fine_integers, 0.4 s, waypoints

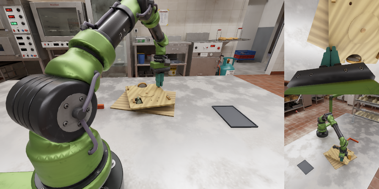R 502 -236 58, -1 0 -100, -37 93 0, 6. Camera -174 -122 314, 90 -2 -43, -3 -100 -1
50240,-23570,5756,5939,-30784,10,604

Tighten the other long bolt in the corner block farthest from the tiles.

50282,-23177,5754,-4132,-31130,3,378
